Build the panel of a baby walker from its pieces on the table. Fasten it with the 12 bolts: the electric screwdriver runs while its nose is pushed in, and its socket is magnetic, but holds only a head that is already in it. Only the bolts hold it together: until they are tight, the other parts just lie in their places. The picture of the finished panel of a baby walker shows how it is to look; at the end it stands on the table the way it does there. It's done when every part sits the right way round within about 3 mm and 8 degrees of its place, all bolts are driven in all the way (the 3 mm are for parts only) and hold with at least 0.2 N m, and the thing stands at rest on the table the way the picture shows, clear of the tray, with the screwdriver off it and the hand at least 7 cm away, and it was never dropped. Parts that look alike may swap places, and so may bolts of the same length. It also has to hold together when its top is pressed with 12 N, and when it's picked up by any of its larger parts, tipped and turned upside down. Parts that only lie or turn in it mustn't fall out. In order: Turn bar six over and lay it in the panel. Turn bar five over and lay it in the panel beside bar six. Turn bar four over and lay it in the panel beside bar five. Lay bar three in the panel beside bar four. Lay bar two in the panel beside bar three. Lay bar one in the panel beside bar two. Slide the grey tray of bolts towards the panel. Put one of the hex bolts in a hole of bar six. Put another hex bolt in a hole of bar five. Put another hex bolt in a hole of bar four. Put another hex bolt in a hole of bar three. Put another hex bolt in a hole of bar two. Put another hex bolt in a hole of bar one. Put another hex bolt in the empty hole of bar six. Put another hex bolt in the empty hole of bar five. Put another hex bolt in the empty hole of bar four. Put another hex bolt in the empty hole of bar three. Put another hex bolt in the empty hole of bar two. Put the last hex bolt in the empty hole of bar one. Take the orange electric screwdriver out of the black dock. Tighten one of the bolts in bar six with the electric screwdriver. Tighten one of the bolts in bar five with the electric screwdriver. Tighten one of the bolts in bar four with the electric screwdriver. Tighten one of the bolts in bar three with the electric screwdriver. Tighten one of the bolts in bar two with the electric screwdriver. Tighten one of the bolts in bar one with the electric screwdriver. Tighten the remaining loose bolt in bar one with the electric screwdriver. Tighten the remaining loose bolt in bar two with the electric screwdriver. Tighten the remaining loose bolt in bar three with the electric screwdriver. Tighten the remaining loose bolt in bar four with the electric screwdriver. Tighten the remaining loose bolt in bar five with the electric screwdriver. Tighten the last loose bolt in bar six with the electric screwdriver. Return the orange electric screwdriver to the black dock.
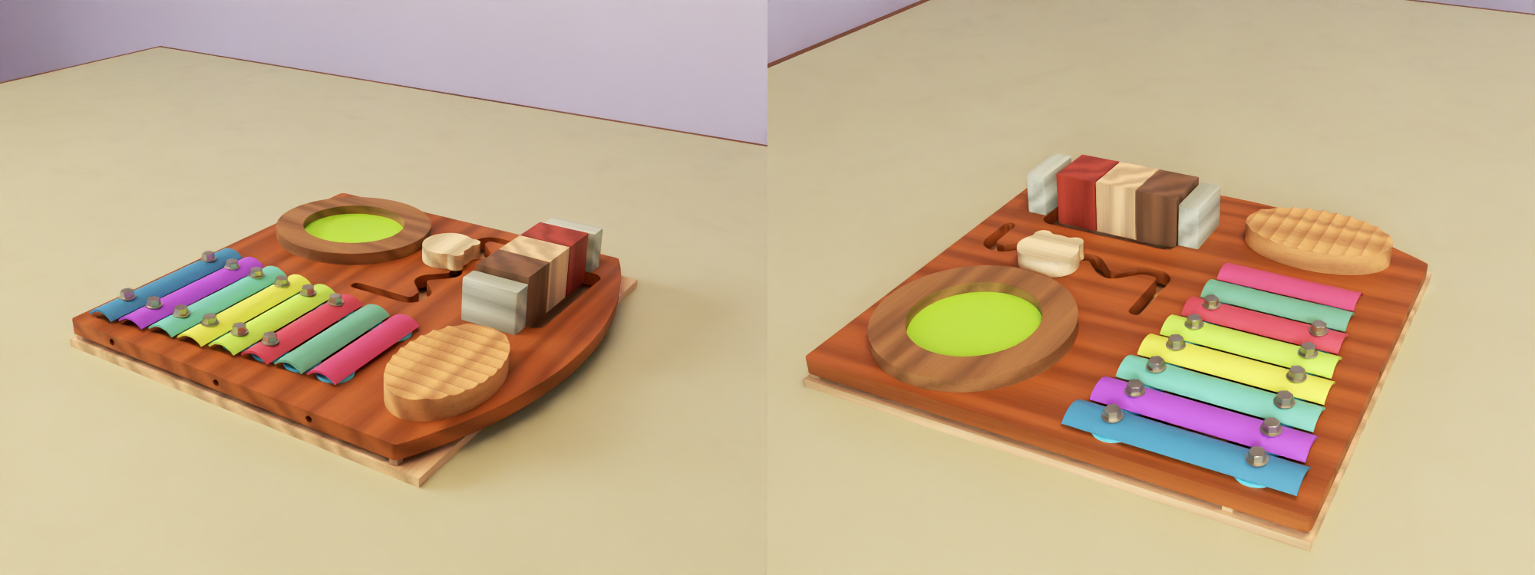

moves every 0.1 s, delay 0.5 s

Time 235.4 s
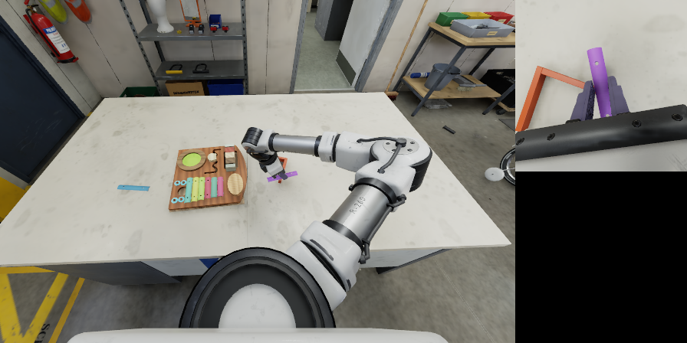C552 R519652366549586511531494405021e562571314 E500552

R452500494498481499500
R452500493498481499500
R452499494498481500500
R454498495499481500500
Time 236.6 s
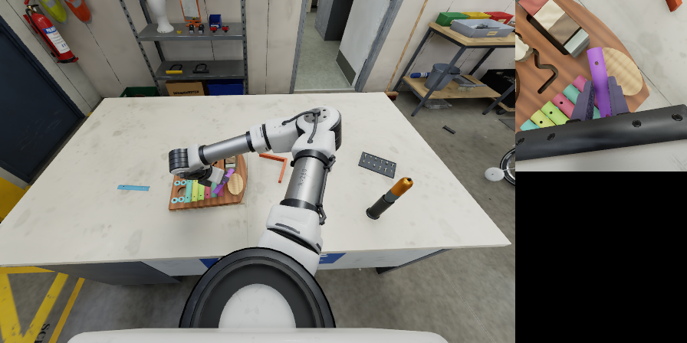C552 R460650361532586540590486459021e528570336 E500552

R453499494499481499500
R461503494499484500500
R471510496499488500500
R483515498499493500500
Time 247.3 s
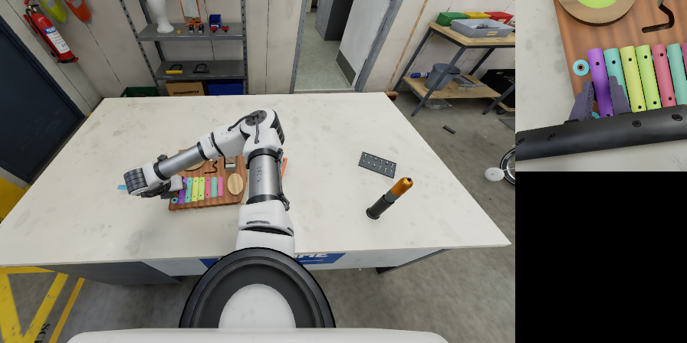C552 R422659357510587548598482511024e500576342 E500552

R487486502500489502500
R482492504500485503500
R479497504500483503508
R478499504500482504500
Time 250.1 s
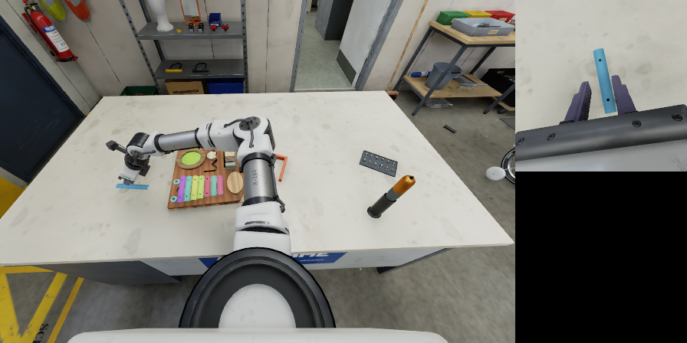C552 R373651361439579504507500600032e495582342 E500552

hold
hold
hold
hold
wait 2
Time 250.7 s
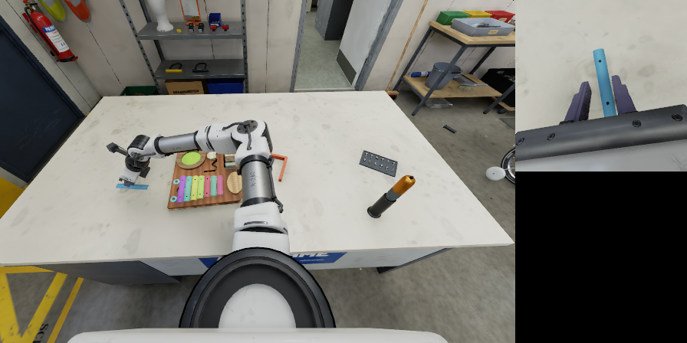C552 R372652361439579504507500600032e494583342 E500552

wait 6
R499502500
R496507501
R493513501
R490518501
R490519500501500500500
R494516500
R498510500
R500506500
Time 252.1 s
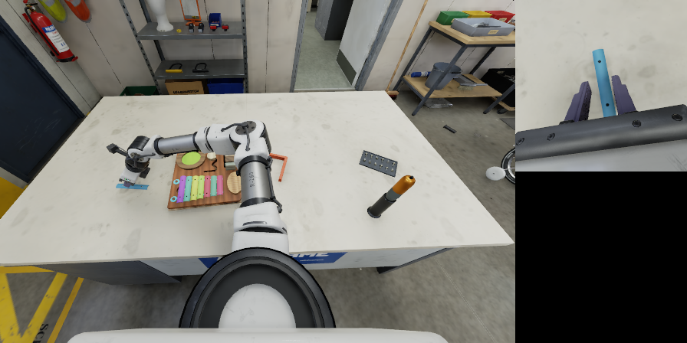C552 R371655361439579504507500600032e492585342 E500552

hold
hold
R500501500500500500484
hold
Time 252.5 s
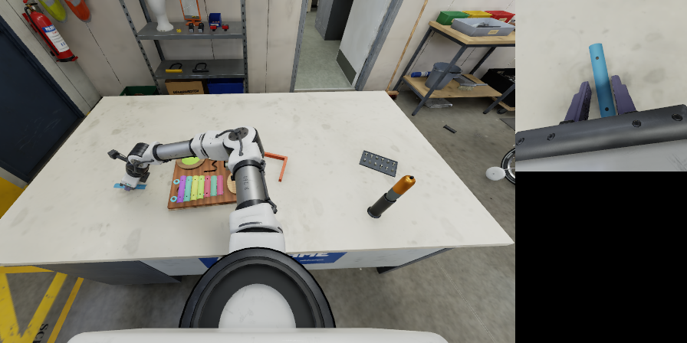C552 R368662361439579505507499600032e488589341 E500552

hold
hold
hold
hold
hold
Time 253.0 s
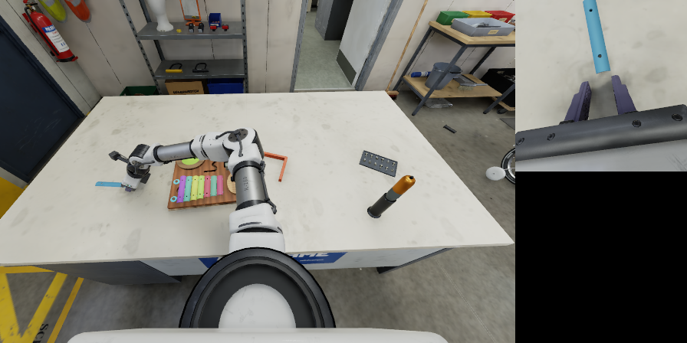C552 R368662361439579505506499600032e488589341 E500552

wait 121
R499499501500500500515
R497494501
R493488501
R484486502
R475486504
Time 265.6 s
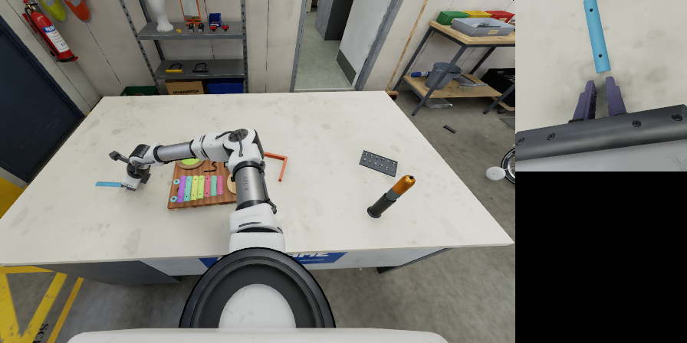C552 R368662361439579504506500600017e488589341 E500552

R467486504
R466486505
R473489503
R482494502
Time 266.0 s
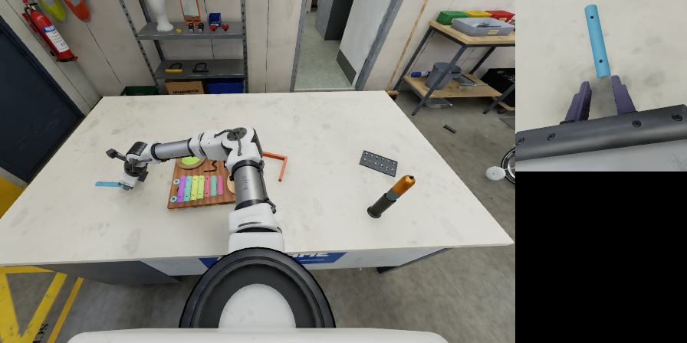C552 R365658362439579504507499600032e486588341 E500552

R491497501
R497499500500499500500
hold
hold
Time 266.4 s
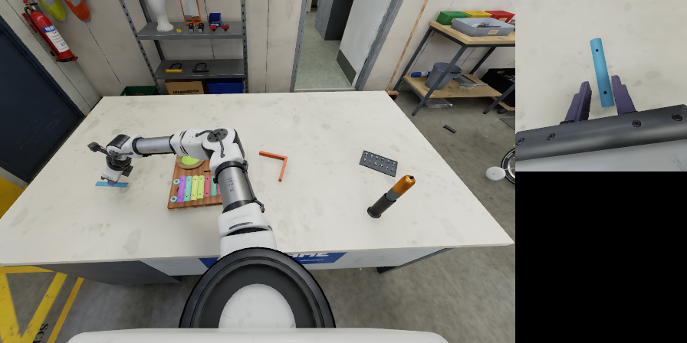C552 R352653364439579504506500600032e473587339 E500552

hold
hold
hold
hold
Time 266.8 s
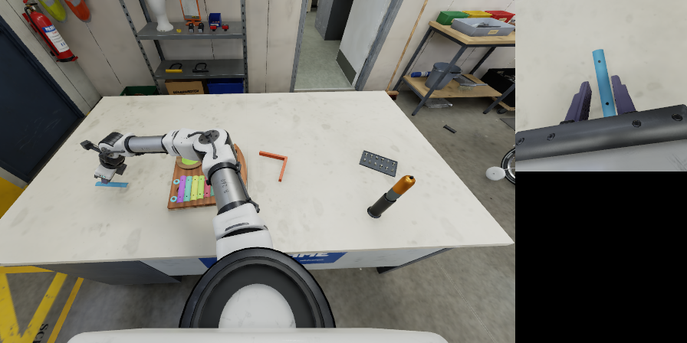C552 R350652364439579503505500600032e471587338 E500552

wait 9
R497504500
R494510501
R491516500
R490519500
R492518500
R496514501
R499509501
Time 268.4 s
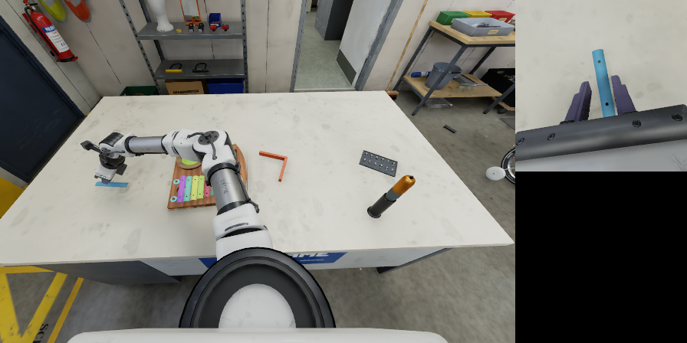C552 R349654364439579503505500600032e469589337 E500552

R500505500
R500502500
R500501500500501500485
hold
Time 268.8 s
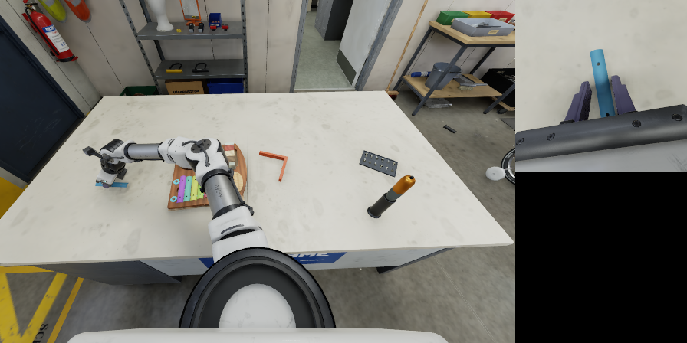C552 R346661364439579503505500600032e465593335 E500552

hold
hold
hold
hold
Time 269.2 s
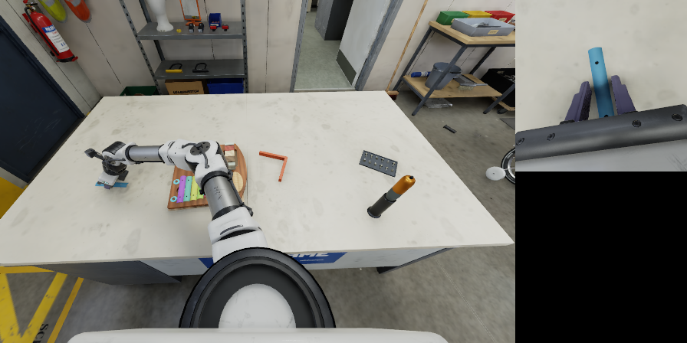C552 R346662364439579504506500600032e465594335 E500552

R500501500500500500494
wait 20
R500496500
R500488501
R503478501501502500500
R510473499501506499500
R518476498501511499500
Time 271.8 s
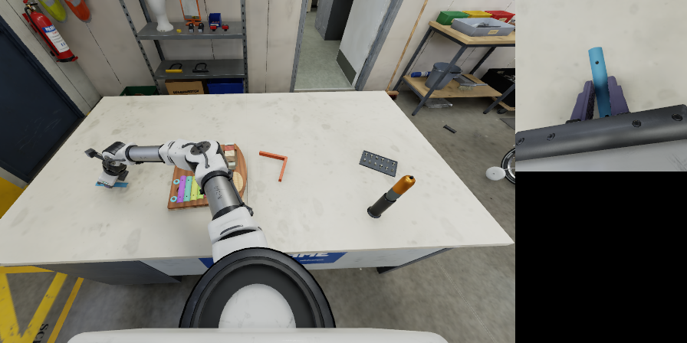C552 R346662364439579504506500600021e465594335 E500552

R526484497501515499500
R531492496501517498500
R533495496501518498500
R533496496501519498500
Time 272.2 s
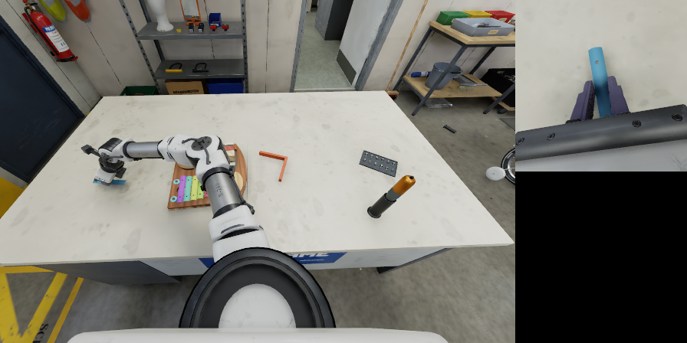C552 R347655364439579507510499599021e468588337 E500552

R533497497502520498500
R533498497502519498500
R533498496501519498500
R533497496501519498500
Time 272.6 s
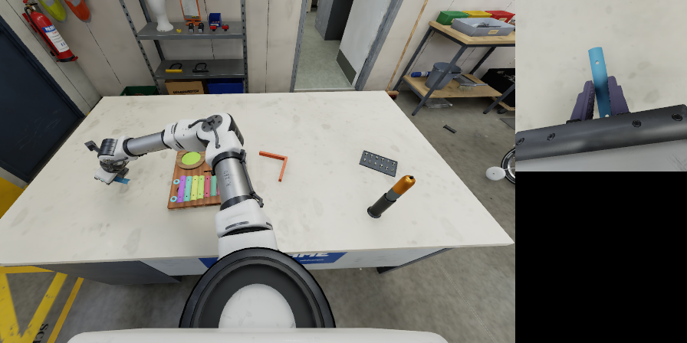C552 R359650363444580523533496594021e477575340 E500552

R532496495502519498500
R532496495502519498500
R533496495501520498500e505492500
R534497496501520498500
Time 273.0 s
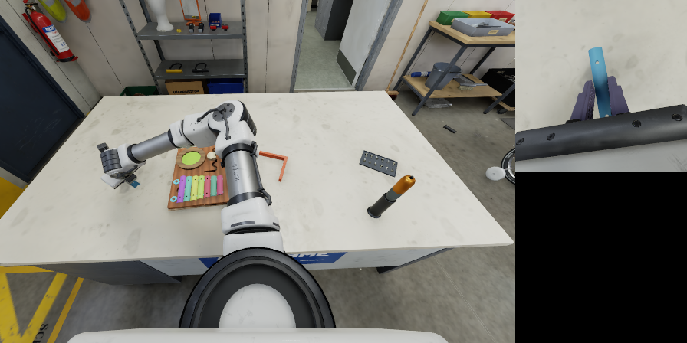C552 R373649361455580539557493582021e485570341 E500552

R534497496501519497500
R534498496502519497500
R534497496502519498500
R535498496501519498500e503496499
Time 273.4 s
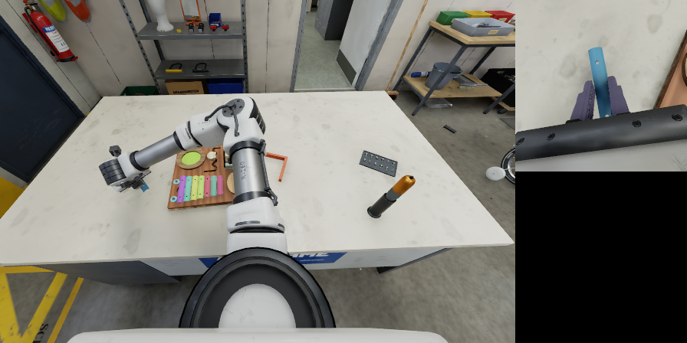C552 R387647359469580551577490563021e489568341 E500552

R535501496501519497500
R531506495501518497500
R526512495501515498500
R517515496501510499500
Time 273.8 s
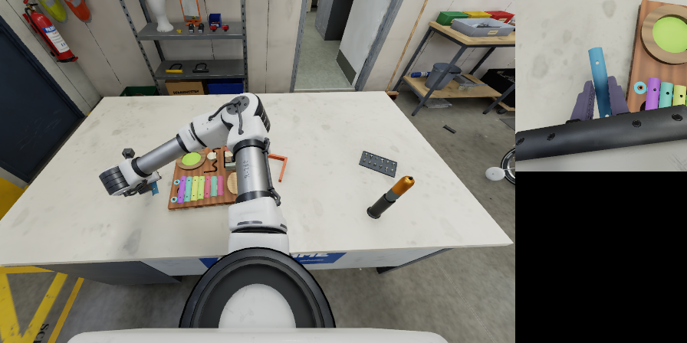C552 R401646357486579560591486539021e492566341 E500552

R508516499
R502512500
hold
hold
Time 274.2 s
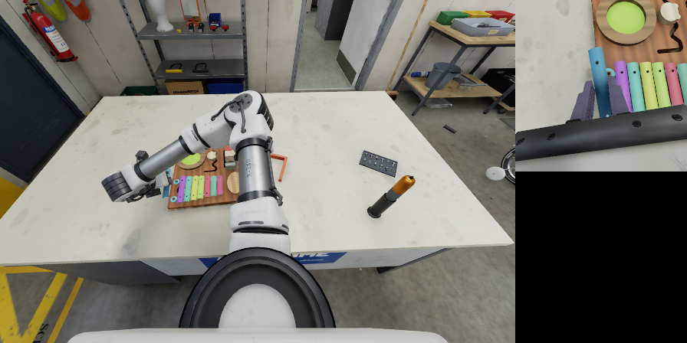C552 R414648356503578563597484516021e493566342 E500552

hold
hold
hold
hold
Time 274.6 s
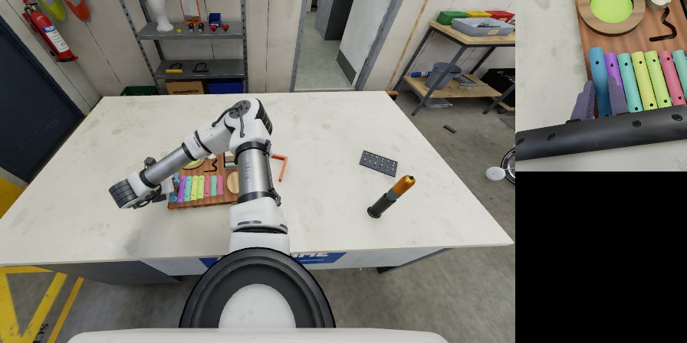C552 R416652355506577563598483512021e492570342 E500552

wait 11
R500502500
R500505499
R500508499499500499500
R500507499
R500506500
R500504500
hold
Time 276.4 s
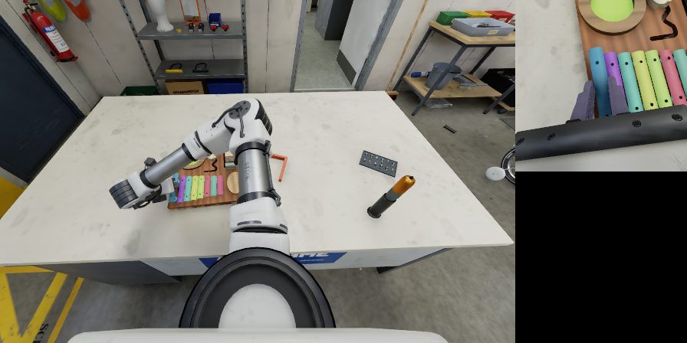C552 R416653355506578563598483512021e492570342 E500552

R500501500
hold
hold
hold
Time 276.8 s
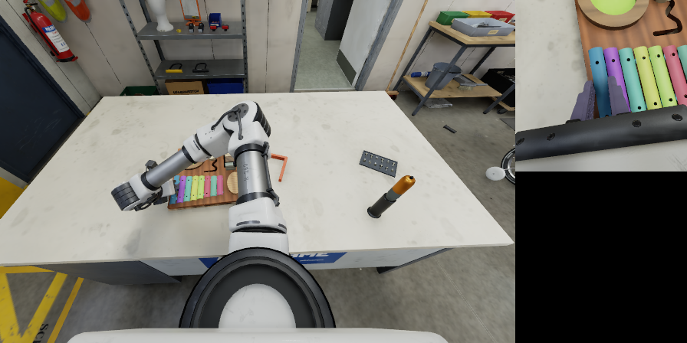C552 R416656355507578562598482512021e491572342 E500552

R500500500500501500515
R500500500500501500503
hold
hold
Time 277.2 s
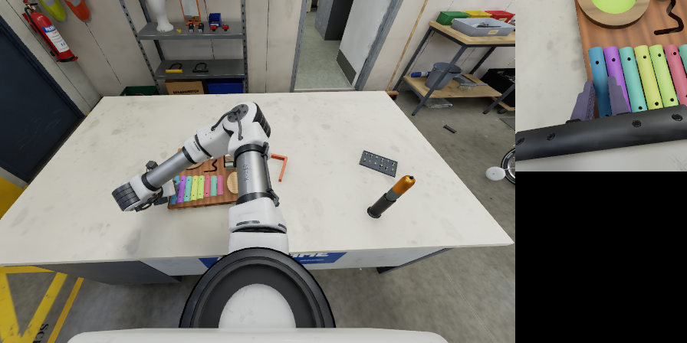C552 R416656355507578562598482512021e491572342 E500552

hold
hold
hold
hold
hold
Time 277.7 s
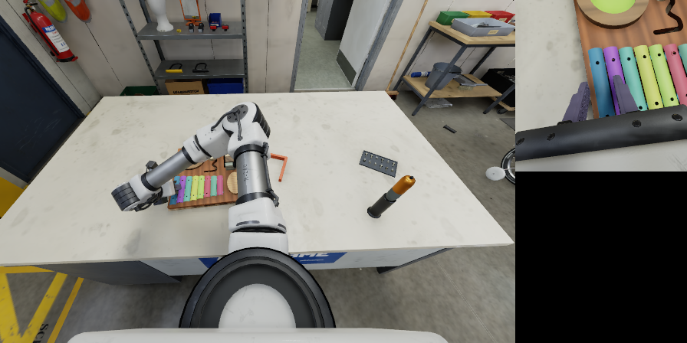C552 R416656355507578562598482511036e491572342 E500552

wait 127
R500498500
R499494501
R499489501
R500483501
R501480501
R501482501
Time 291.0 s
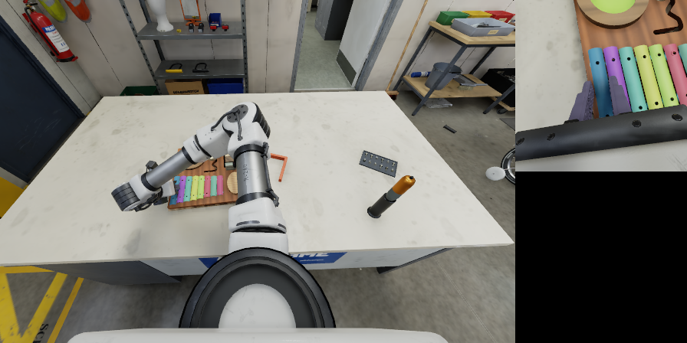C552 R416656355507578562598482511024e491572342 E500552

R501488500
R501493500
hold
hold
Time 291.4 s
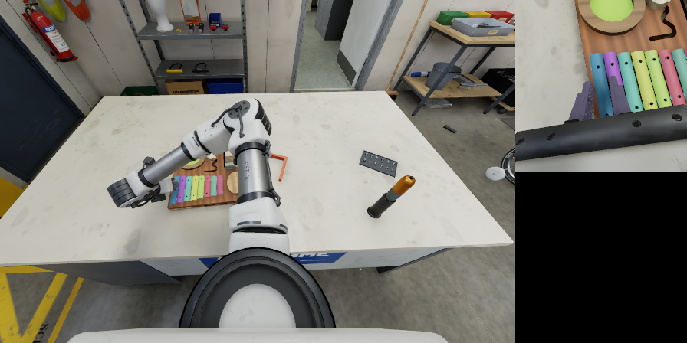C552 R416650355507578562598482511024e492568342 E500552

hold
hold
B500498500
B501495500
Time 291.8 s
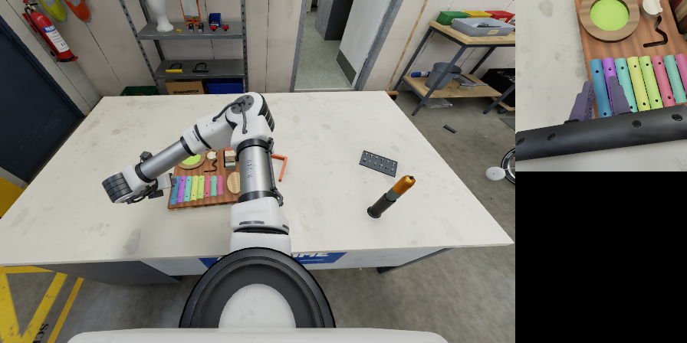C552 R416646355507578562598482511024e493566342 E500552

B502490500
B503486500
B503482500
B504478500
B505474500
B506470500
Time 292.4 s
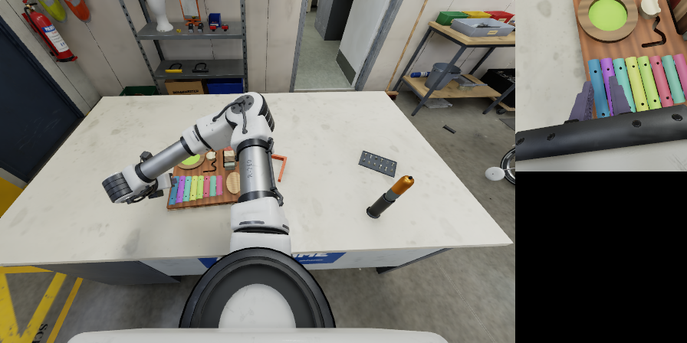C552 R416646355507578562598482511024e493566342 E500552

B506467500
B506464500
B507462500
B508460500
